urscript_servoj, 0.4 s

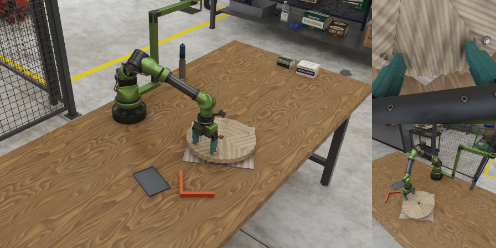R joints 33 49 49 89 -61 72 100, 476 -3 56, -1 0 -100, 100 -5 -1, 88. Camera 1272 -1065 1079, -53 63 -57, 76 65 2
servoj([0.5692, 0.8564, 0.8607, 1.5565, -1.0646, 1.2600, 1.7403])
rq_move(17)

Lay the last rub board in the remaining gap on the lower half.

servoj([0.5723, 0.8599, 0.8616, 1.5556, -1.0602, 1.2571, 1.7370])
rq_move(44)
